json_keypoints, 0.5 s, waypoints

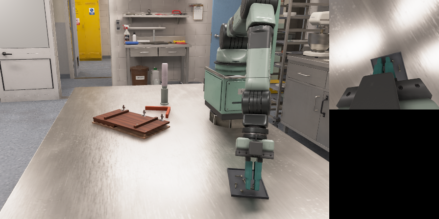R 170 577 27, 16 40 -90, 93 -37 0, 11. Camera 513 1210 443, -16 -94 -29, -99 16 0
{"arm": {"points": [151.8, 529.1, 135.2, 156.1, 582.3, 26.7, 184.7, 571.0, 26.7]}}

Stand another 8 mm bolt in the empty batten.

{"arm": {"points": [150.8, 529.0, 130.1, 156.5, 581.8, 21.5, 183.3, 571.1, 21.5]}}
